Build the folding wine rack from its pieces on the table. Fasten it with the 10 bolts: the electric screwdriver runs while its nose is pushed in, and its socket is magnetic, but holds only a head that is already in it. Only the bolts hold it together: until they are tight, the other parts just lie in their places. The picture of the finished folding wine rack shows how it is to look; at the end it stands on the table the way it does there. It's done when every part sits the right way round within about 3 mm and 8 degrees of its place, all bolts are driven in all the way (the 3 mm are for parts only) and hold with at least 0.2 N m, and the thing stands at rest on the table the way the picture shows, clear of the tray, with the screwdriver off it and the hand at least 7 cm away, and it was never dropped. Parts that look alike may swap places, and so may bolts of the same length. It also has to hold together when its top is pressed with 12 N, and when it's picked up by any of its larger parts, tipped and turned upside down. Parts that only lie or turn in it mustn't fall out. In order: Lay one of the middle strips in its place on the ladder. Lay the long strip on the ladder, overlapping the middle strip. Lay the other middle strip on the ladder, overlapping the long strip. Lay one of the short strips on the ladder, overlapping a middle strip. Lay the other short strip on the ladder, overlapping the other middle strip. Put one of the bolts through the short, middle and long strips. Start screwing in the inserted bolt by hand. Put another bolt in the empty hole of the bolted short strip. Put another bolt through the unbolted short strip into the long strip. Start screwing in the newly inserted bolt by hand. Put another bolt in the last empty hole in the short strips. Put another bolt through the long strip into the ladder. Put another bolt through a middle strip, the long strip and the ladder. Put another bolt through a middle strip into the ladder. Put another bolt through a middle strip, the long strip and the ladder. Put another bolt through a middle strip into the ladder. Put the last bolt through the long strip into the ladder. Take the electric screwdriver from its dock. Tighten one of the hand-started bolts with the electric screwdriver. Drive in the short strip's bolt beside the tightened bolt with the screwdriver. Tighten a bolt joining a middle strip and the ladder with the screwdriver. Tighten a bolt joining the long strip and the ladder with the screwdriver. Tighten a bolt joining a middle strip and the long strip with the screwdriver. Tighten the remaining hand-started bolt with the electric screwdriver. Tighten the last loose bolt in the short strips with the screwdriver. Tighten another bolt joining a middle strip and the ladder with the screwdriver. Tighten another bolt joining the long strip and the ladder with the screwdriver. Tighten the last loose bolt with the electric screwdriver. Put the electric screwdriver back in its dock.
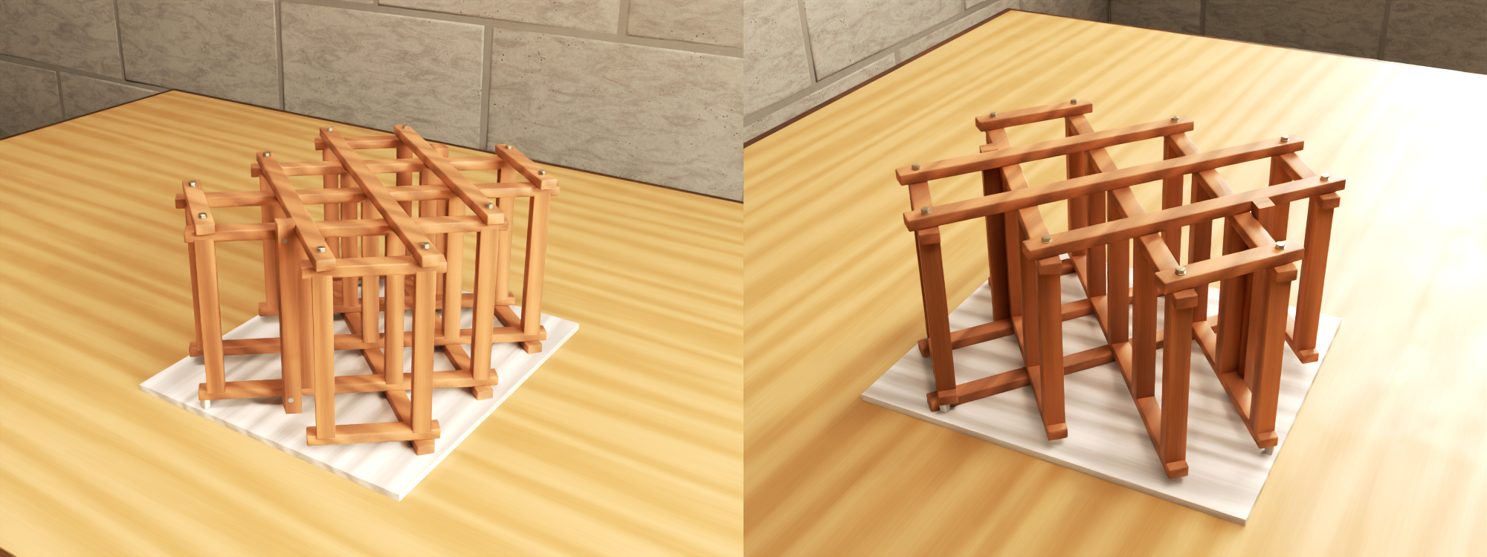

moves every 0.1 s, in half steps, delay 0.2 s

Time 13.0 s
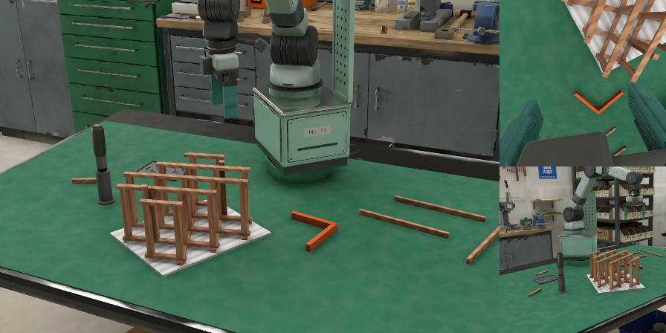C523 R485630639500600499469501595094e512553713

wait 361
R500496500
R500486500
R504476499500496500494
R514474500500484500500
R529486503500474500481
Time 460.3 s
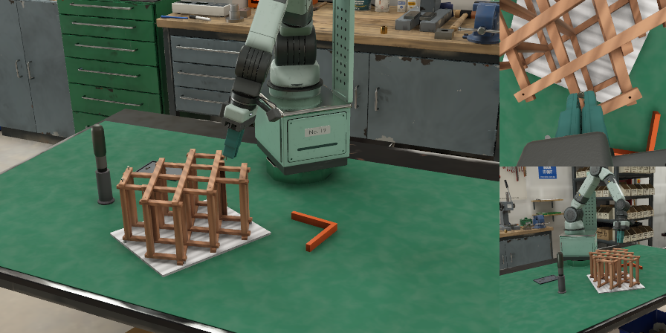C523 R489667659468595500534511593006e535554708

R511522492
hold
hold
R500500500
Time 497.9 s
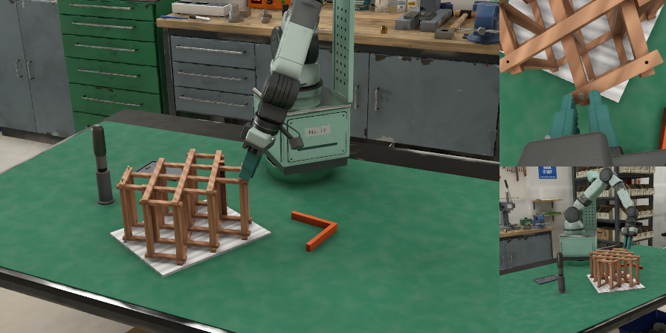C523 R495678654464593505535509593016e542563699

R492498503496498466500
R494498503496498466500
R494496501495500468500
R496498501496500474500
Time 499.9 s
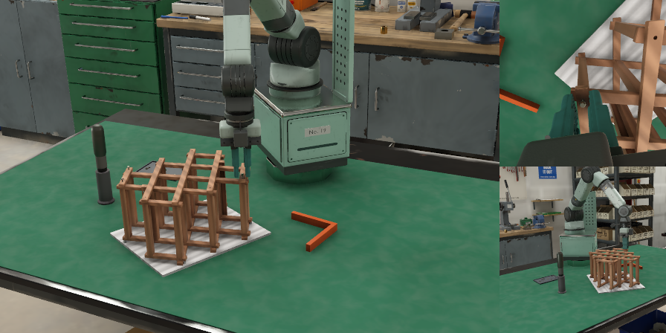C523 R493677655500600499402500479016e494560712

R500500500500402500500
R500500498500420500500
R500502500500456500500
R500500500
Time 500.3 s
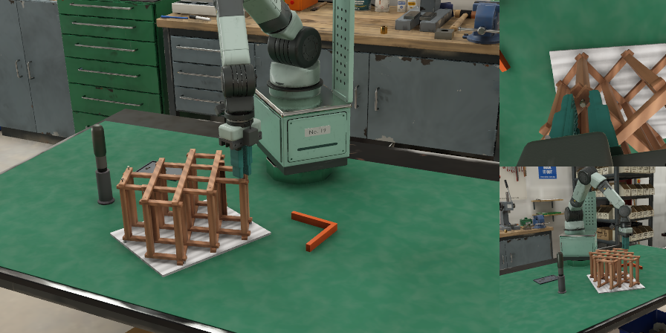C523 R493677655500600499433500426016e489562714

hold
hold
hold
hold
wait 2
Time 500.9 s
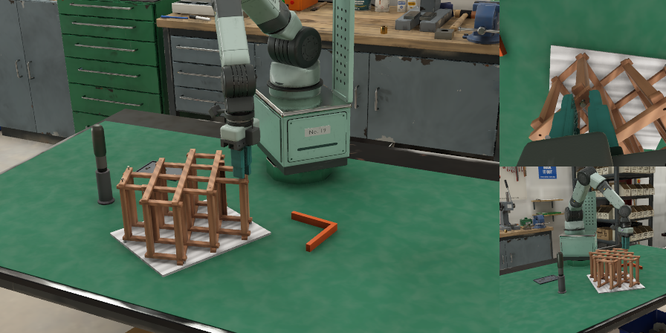C523 R493677655500600499442500418016e487563714

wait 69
R500500500500500500484
hold
hold
hold
hold
R500502500
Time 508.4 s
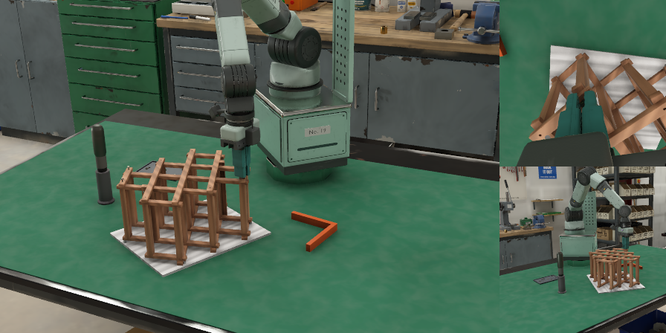C523 R493677655500600499442500418006e487563714

R500504500500506500500
R500504500500540500500
R500504500500576500500
R500504500500596500500
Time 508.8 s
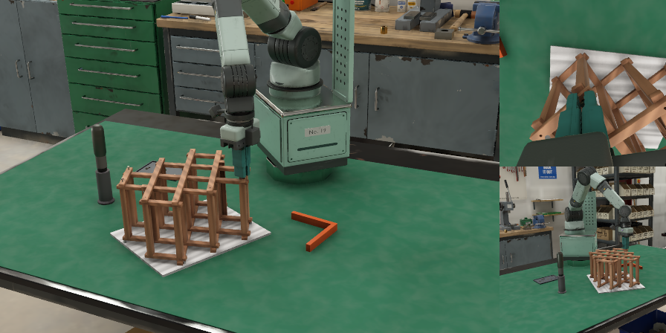C523 R493677655500600499439500421006e488563714

R500504500500598500500
R500504500500602500500
R500504500500600500500
R500504500500598500500
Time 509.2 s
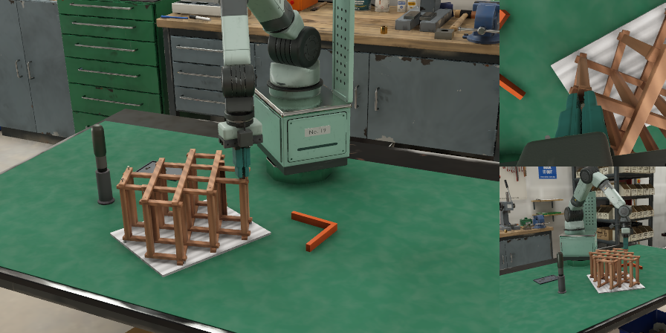C523 R493677655500600499401500485006e495560712

R500504500500600500500
R500504500500600500500
R500504500500600500500
R500504500500598500500
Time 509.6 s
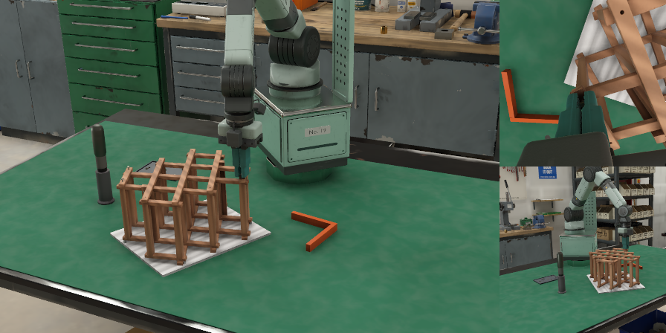C523 R493677655500600499411500546006e500559710

R500504500500600500500
R500504500500600502500
R500504500500600502500
R500504500500600500500
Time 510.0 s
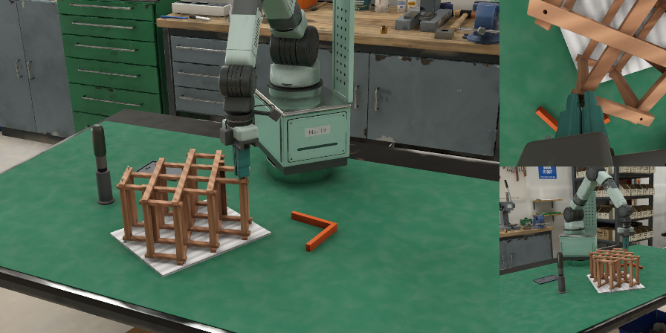C523 R493677655500600499462501592006e507558708

R500504500500600500500
R500504500500600500500
R500504500500600500500
R500504500500600500500
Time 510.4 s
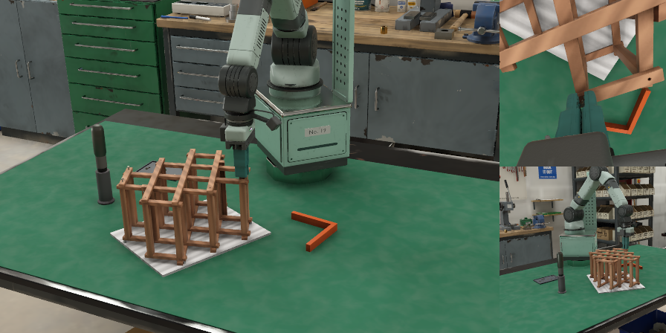C523 R493677655500600500532500595006e514558705

R500504500500600500500
R500504500500600502500
R498504500500600502500
R498504500498602500500
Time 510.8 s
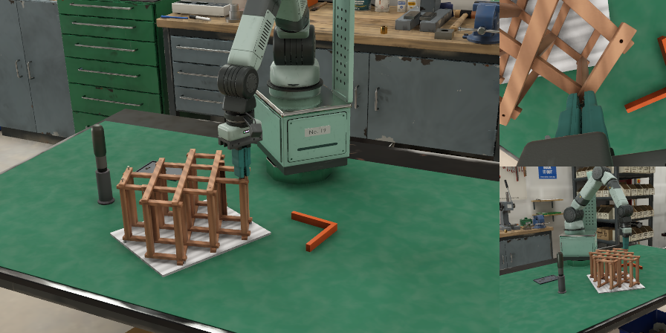C523 R493677655500600500590500544006e522560702

R498504500498600500500
R498504500500598502500
R498502500500570502500
R498500500500534500514
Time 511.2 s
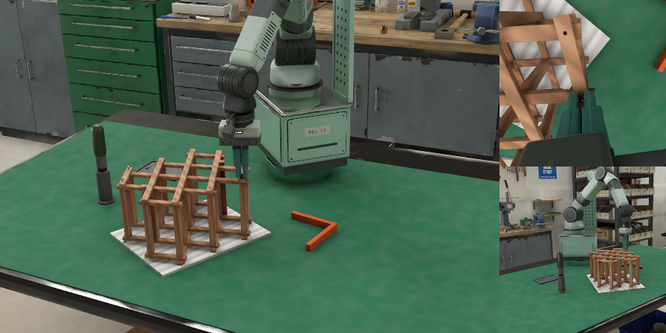C523 R493677655500600499597500474006e529561700

R498500500500510500508
hold
hold
R500500500500498502500
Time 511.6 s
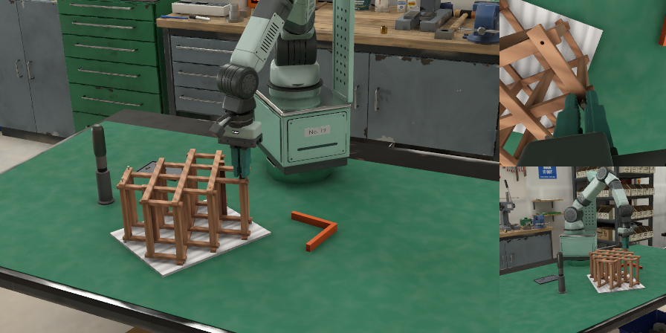C523 R493677655500600499592500460017e531562699

R500500500500472500500
R500500500500434500500
R500498500500408500500
R502498500500402500500
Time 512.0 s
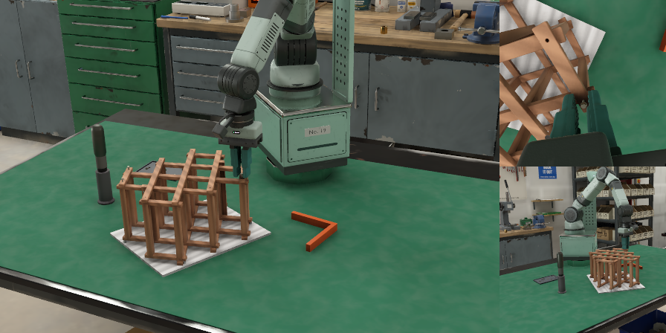C523 R492677655500600500598500481014e529561700

R500500500500402500500
R500500500500402500500
R500500500500400500500
R500500500500404498500
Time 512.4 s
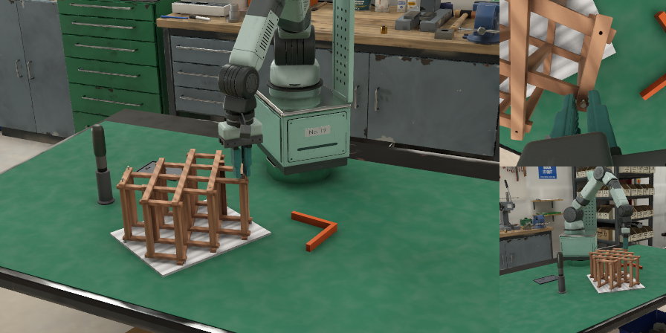C523 R493677655499600500591501542014e524560702

R500500500500404498500
R500500500500402500500
R500500500500402500500
R500500500500402500500
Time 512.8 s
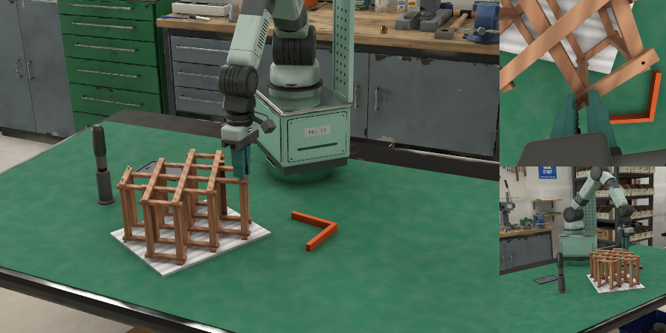C523 R493677655500600499533501594014e515558705

R500500500500402500500
R500500500500402500500
R500500500500402500500
R500500500500402500500
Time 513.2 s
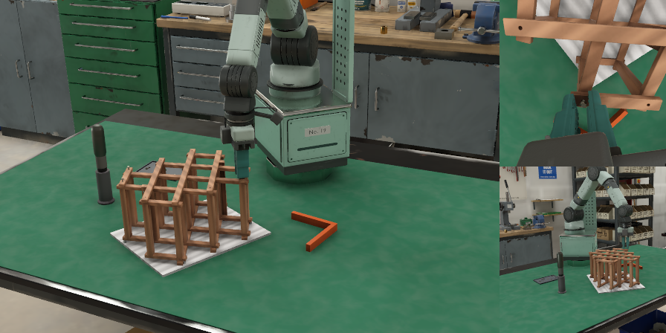C523 R493677655499600499463501593014e509558707

R500500500500400500500
R500500500502402500500
R500500500502400500500
R500500500500402500500
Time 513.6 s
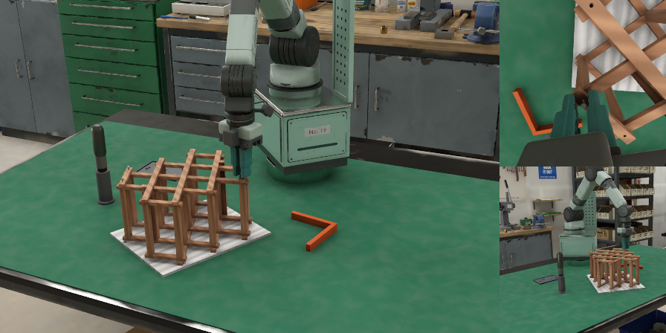C523 R493677655500600499416500554014e504558709

R500500500500402500500
R500500500500404500500
R500500500500402500500
R500500500500404500500
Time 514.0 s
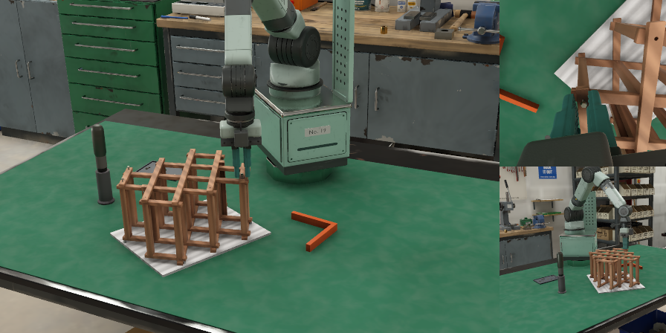C523 R493677655500600499403499477014e496560712

R500500500500402500500
R500500500500418500486
R500500500500458500500
hold
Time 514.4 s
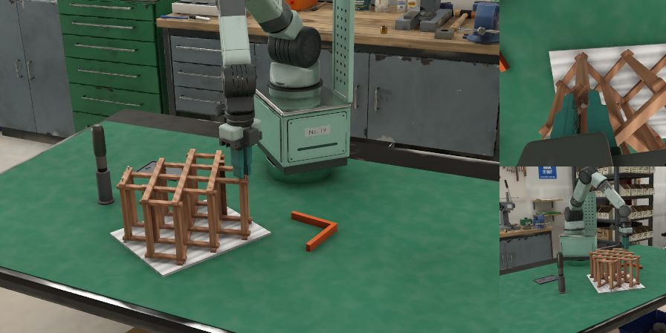C523 R493677655500600499438499422014e489562714

hold
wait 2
R500502500
hold
R500504500500518500500
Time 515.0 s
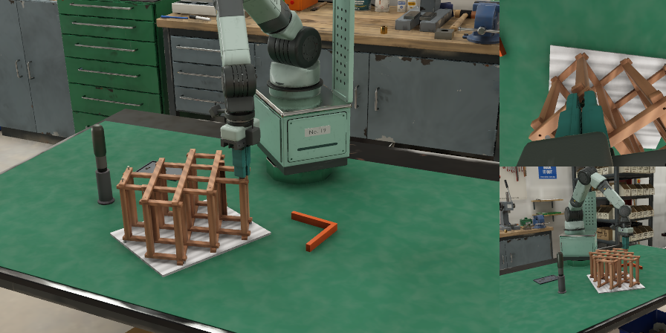C523 R493677655500600499442499419006e489562714

R500504500500554500500
R500504500500584500500
R500504500500596500500
R500504500500602500500
R500504500500600500500
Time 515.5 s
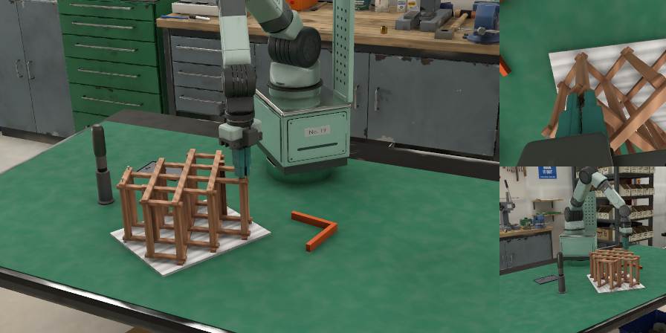C523 R493677655500600499414499450006e494561712

R500504500500602500500
R500504500500598500500
R500504500498600500500
R500504500498600500500
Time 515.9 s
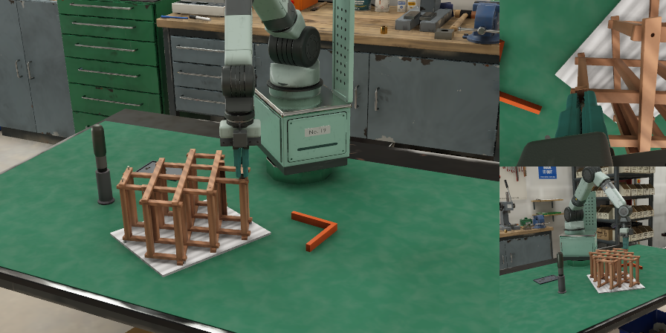C523 R493677655500600500400500509006e499559711

R500504500500602500500
R500504500500602500500
R500504500500602500500
R500504500500600500500
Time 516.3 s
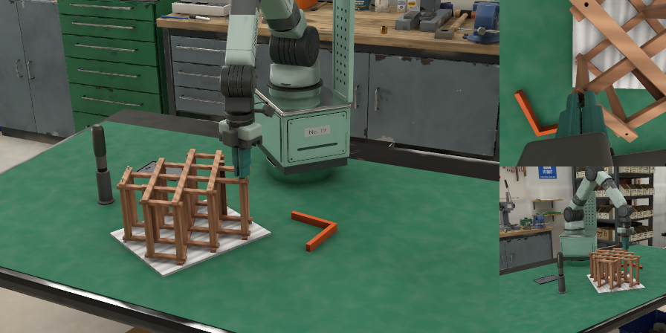C523 R493677655500600500437500578006e507558708

R500504500500602500500
R500504500500600502500
R500504500500600502500
R500504500500600500500
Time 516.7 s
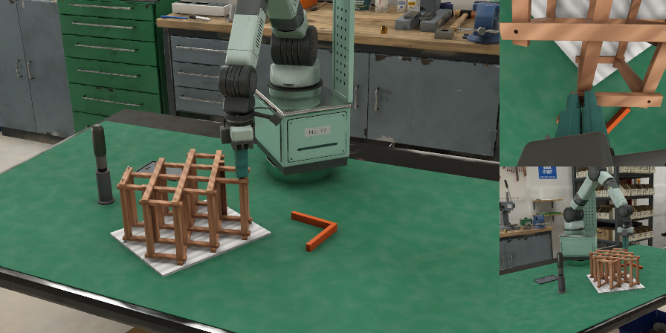C523 R493677655500600499495501600006e512558706

R500504500500600500500
R500504500500600502500
R500504500500598502500
R498504500500602500500
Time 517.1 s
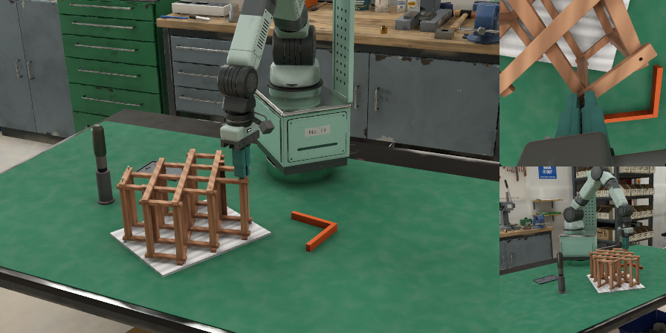C523 R493677655500600500568500573006e521559703

R498504500500600500500
R498504500500602502500
R498504500500600502500
R498502500500590502500
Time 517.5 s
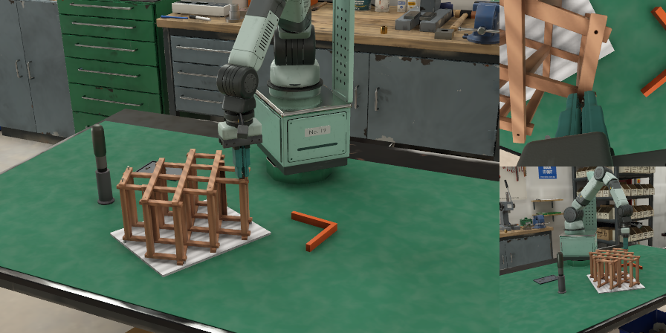C523 R493677655501600499598500520006e525560701

R498502500500558502500
R498500500500522502500
hold
hold
